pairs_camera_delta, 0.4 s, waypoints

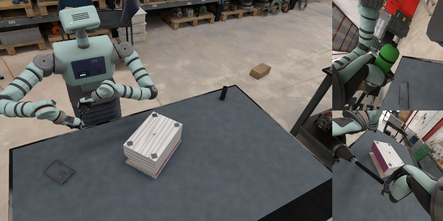R -438 90 1117, -12 57 81, 99 3 12, 0, tips 15 34 90, 16 45 91, 6 37 53. L -459 7 1254, -32 85 41, 93 21 29, 0, tips 12 -34 103, 17 -39 104, 4 -37 101. Base. Camera 1151, 5 -72 -69

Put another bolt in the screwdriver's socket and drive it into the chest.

R: position x=-1 y=-1 z=+0 rotation rx=+0.2 ry=+2.7 rz=-2.9 thumb thumb_x=+0 thumb_y=+4 thumb_z=-2 index index_x=+1 index_y=-5 index_z=-3 middle middle_x=+0 middle_y=+0 middle_z=+0 | L: position x=+0 y=-1 z=+0 rotation rx=+0.0 ry=+0.1 rz=+0.0 thumb thumb_x=+5 thumb_y=-19 thumb_z=-8 index index_x=-2 index_y=+20 index_z=-12 middle middle_x=+0 middle_y=+1 middle_z=-1 | base forward=+0 left=+0 turn_left=+0.0
